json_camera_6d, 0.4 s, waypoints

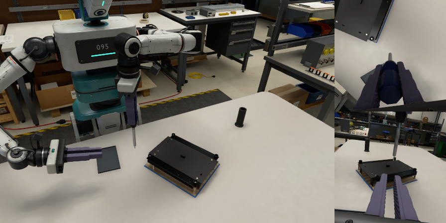R -257 155 855, 95 -1 32, 27 55 -79, 14. L -122 23 803, -3 83 56, -8 55 -83, 29. Base. Camera 782, 2 -82 -57
{"right": {"position": [-0.257, 0.155, 0.855], "rotation": [0.165, -0.838, -0.520, 0.274, 0.545, -0.792], "gripper": 0.014}, "left": {"position": [-0.122, 0.023, 0.803], "rotation": [0.996, 0.067, -0.052, -0.080, 0.554, -0.829], "gripper": 0.029}, "base": [0.000, 0.000, 0.000]}

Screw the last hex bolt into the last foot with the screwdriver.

{"right": {"position": [-0.269, 0.155, 0.851], "rotation": [0.165, -0.837, -0.521, 0.276, 0.547, -0.791], "gripper": 0.014}, "left": {"position": [-0.028, 0.032, 0.831], "rotation": [0.997, 0.064, -0.053, -0.080, 0.558, -0.826], "gripper": 0.000}, "base": [0.000, 0.000, 0.000]}
